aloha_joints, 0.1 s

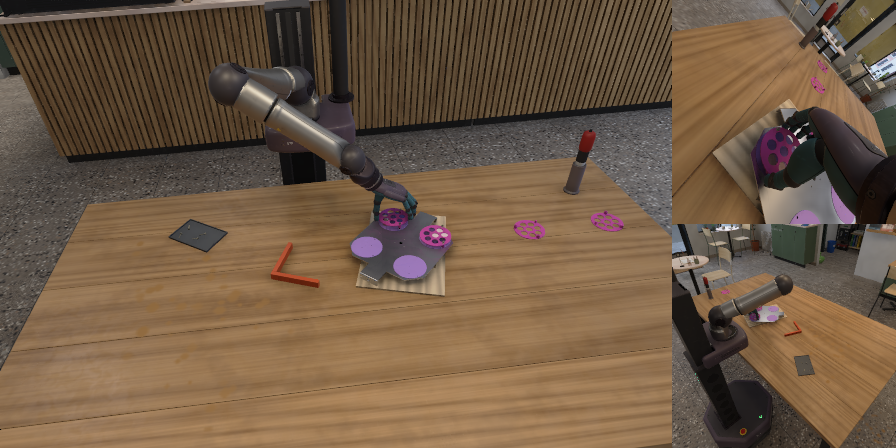R joints 28 68 61 114 -51 20 -41, 397 248 48, 3 4 -100, -7 100 3, 80, tips 15 0 125, 20 94 126, 4 96 125, -13 91 121, -27 91 109. Torso joints 666. Base. Camera 1452 13 877, -78 5 -62, 10 99 -4
[0.492, 1.189, 1.059, 1.994, -0.891, 0.343, -0.723, 0.83, 0.015, 0.000, 0.125, 0.020, 0.094, 0.126, 0.004, 0.096, 0.125, -0.013, 0.091, 0.121, -0.027, 0.091, 0.109, 0.666, 0.000, 0.000, 0.000]

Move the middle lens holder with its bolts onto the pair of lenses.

[0.496, 1.187, 1.065, 1.996, -0.894, 0.346, -0.721, 0.68, 0.015, 0.007, 0.126, 0.020, 0.090, 0.126, 0.004, 0.093, 0.125, -0.012, 0.091, 0.122, -0.027, 0.091, 0.109, 0.658, 0.000, 0.000, 0.000]
